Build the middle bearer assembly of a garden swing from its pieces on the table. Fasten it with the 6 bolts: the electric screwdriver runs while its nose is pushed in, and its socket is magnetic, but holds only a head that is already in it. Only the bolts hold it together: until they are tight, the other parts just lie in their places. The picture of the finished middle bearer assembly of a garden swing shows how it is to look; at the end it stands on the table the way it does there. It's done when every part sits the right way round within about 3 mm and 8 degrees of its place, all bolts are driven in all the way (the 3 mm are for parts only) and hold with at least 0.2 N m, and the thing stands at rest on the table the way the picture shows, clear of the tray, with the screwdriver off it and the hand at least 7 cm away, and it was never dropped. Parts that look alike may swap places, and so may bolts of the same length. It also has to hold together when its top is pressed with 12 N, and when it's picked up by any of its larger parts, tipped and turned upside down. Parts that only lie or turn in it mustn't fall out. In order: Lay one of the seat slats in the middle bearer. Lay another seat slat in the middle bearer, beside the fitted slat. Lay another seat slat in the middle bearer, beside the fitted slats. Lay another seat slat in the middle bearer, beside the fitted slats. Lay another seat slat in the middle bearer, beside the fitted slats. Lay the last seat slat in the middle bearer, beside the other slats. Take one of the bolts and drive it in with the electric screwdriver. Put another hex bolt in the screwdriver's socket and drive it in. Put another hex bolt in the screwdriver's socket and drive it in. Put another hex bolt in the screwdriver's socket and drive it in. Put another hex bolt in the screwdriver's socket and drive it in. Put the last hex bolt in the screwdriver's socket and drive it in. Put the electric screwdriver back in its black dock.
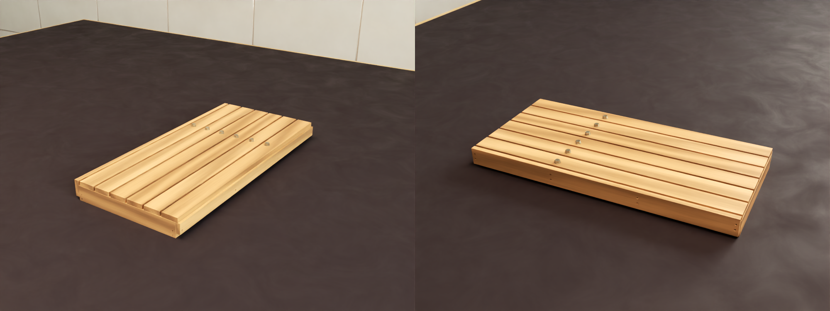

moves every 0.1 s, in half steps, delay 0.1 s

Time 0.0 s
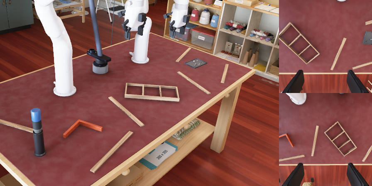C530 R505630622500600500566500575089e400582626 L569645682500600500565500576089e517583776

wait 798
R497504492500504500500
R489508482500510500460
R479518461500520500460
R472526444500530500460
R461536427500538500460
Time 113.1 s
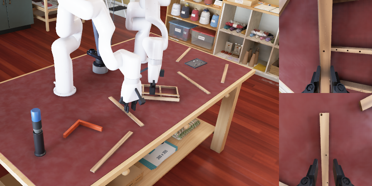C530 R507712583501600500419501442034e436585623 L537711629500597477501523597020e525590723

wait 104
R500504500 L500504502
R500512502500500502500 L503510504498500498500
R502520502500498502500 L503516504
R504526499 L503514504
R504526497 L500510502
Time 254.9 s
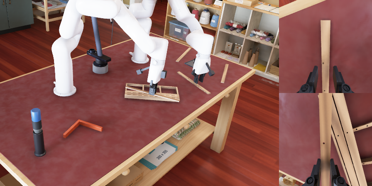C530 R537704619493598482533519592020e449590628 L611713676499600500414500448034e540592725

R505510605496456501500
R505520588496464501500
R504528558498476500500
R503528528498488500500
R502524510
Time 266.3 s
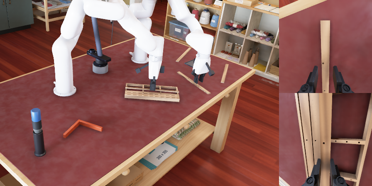C530 R538711640499597477503523597020e453593633 L611713676499600500414500449034e540592725

R500514500 L498522500
R500514500 L500524500500498498500
R500510502502498500500 L498524502
R500504500502498500514 L500516500
R500500498500500500510 L498512500
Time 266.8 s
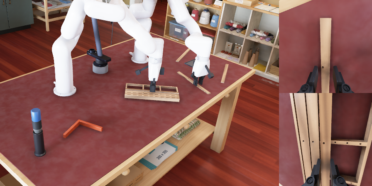C530 R538713640500598480502520598020e454593632 L611717676500600500415500448034e541594723

hold
hold
L502498502500500500481
hold
hold
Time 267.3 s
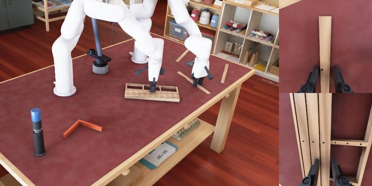C530 R538714640500598480502520598030e454593632 L610719676500600500415500448034e541594722

hold
hold
hold
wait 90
R500490500
R500478498500500500504
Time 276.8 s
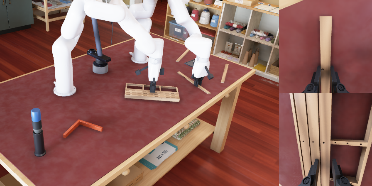C530 R538714640500598480502520598030e454593632 L611719676500600500415500448020e541594722

R499450494500508500500
R496430488500518502500
R495414481502538502500 L498490500
R489412469503560504500 L498476498
R485418460503572506500 L493450493500494500500
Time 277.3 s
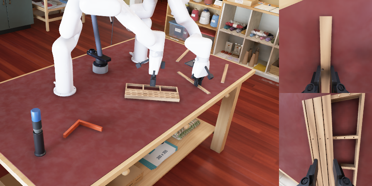C530 R537700638497598481514520597034e447589632 L610718677500600500415500448020e541594722

R485424460503574508500 L482430487502484502500
R486434464508572509500 L465414475502466502500
R486438468510568511500 L450416470505448503500
R489440469514562512500 L437420462505436505500
R488442476516560513500 L428422455508430509500
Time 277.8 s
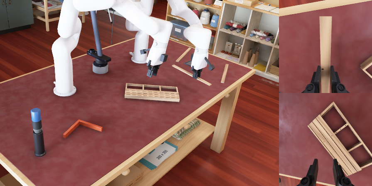C530 R533682629482598492567518572034e443587631 L604702672499600501428500431020e534588731

R487444474520556511500 L424422456509430515500
R488450480522552510500 L424424458510432521500
R491454481524546508500 L431430463509438527500
R489460482526544508500 L435436464507444531500
R491462483527542506500 L446446469506452534500
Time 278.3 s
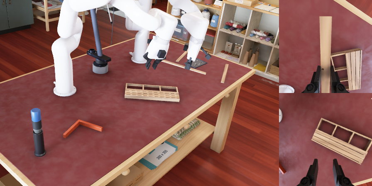C530 R531668624476595518591516537034e442587627 L586682662485599503480500402020e530585736

R493464483529540503500 L455454471502456536500
R495468485531536501500 L461462476498462537500
R498468486530534499500 L464460478496464535500
R498468486530534499500 L464460478494466537500
R498470486532534497500 L464466480492470538500
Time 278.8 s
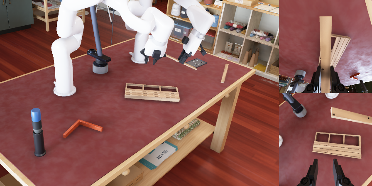C530 R529659620485587548599512509034e439586623 L575670655458590493517500401020e531586735

R498474488532530495500 L471472483490472536500
R497474484531530493500 L473470482488474535500
R498472488531528493500 L475470482486474535500
R498474488529528491500 L473472482483476533500
R498476488529526489500 L475476486483478533500
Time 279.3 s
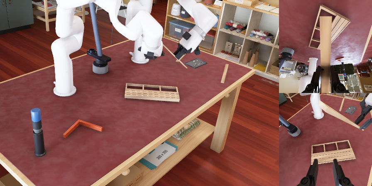C530 R529652617505571571598509484034e434585621 L567662650437572472541500409020e533585737

R498476488530526487500 L477474484481478534500
R498478488530524487500 L481476485481478532500
R498474490528524485500 L482478487479480530500
R498476490528524485500 L479478485479482530500
R498478488528522483500 L481476485479482530500
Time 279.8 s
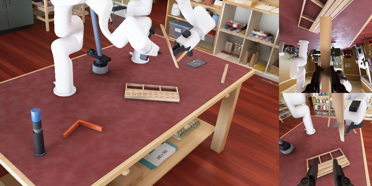C530 R528645614528549582593505465034e428583622 L561656646427547450557500418020e533584741

R501480492530522483500 L477474484476480528500
R501478496527522481500 L477474482476480526500
R504476499527524481500 L470476477476482526500
R508476501525524480500 L467478471476482526500
R516478511523522480500 L463482464479484522500
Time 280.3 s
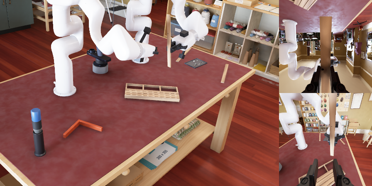C530 R528640612549526584586502449034e423582624 L556650641429520433569500427020e532583745

R524478520523520480500 L460486458484488515500
R534484535517516483500 L465490461491494508500
R540494544512512490500 L473498474
R533498539505506495500 L487498486
R523500529
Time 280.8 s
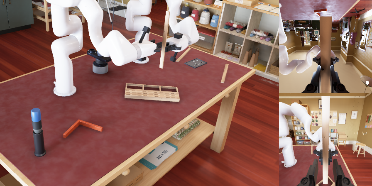C530 R535635618565501576576500435034e421582627 L547646632434500425575500434020e531583744

R513500514 L502500500500498500500
hold
L500500500
hold
hold
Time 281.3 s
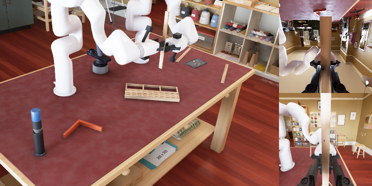C530 R538635622566500575575500434034e421582628 L546646631435501424576500435020e530583744

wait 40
R502500502
R508500509
R513500514
R515500520500498500500
R515502516
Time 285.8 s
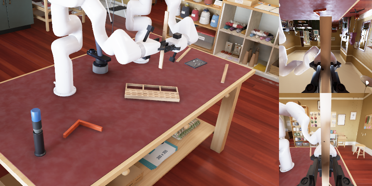C530 R540635624566500575575500434034e422582628 L546646631435501424576500435020e530583744

R513500516
R510500511
hold
hold
hold
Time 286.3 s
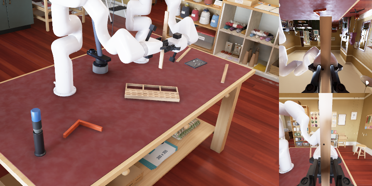C530 R542635627565500576576500435034e423582628 L546646631435501424576500435020e530583744

R500500498500500500482
hold
hold
hold
hold
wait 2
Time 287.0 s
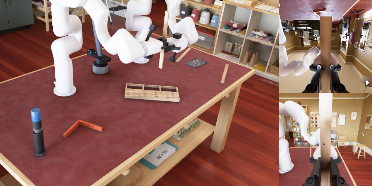C530 R542635627565500576576500435020e423582628 L546646631435501424576500435020e530583744

R500500500500500500495
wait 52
L500500500500500500515
L500500500500500500514
hold
hold
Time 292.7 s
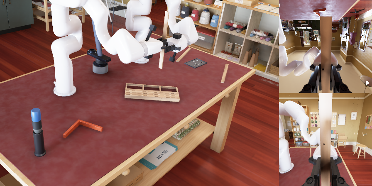C530 R542635627565500576576500435020e423582628 L546646631435501424576500435032e530583744

hold
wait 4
L506500509
L515498520
R493500493 L535498537
R484502487498498502500 L549500553
